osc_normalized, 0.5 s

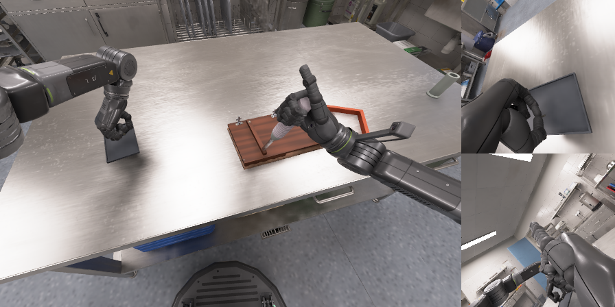R 426 -111 250, -20 96 21, 92 11 37, 0, tips 65 95 80, 22 34 65, 5 31 59, -11 28 55, -27 36 70. L 580 307 20, -3 -16 -99, 69 -72 10, 0, tips 17 -38 106, 19 -51 108, 7 -44 71, -10 -40 63, -21 -39 57. Base. Camera 158 -6 489, 58 -4 -82, -6 -100 1

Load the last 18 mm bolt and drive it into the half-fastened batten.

[-0.036, -0.041, 0.119, 0.036, -0.033, -0.005, 1.00, 0.000, 0.000, 0.000, 0.000, 0.000, 0.000, 0.000, 0.000, 0.000, 0.000, 0.000, 0.000, 0.000, 0.000, 0.000, -0.246, -0.140, 0.011, -0.344, 0.141, 0.409, 0.99, 0.000, 0.000, 0.000, 0.000, 0.000, 0.000, 0.000, 0.000, 0.000, 0.000, 0.000, 0.000, 0.000, 0.000, 0.000, 0.000, 0.000, 0.000]
